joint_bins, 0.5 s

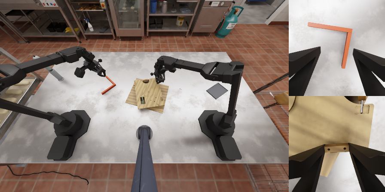R joints 48 32 77 -1 71 -51, 390 -105 810, 1 -1 -100, 99 16 1, 33. L joints 27 -4 111 3 62 -14, 379 300 902, 14 -12 -98, -64 -77 0, 48. Head 0 60. Camera -93 0 1412, 50 0 -87, 0 -100 0

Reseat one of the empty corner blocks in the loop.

128 128 128 128 128 128 91 128 128 128 128 128 128 187 128 128
